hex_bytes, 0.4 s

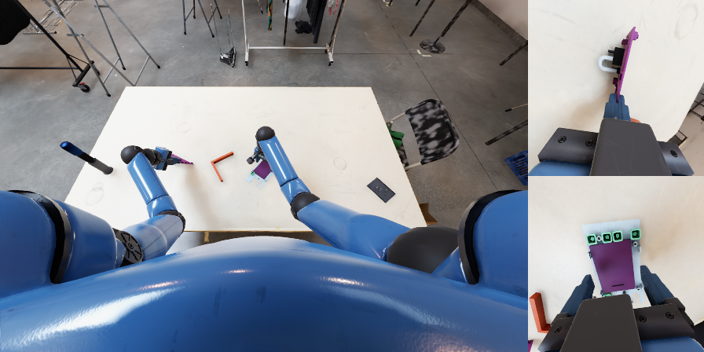R 8 773 456, 1 100 1, 80 0 -60, 84. L -433 750 464, 27 86 43, 39 -51 77, 2. Base. Head 0 63. Camera 821, 0 89 45, 100 0 0

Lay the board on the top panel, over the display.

7F47F07F08258197D61A674792D6CD79F7546FEFFF800800800800800
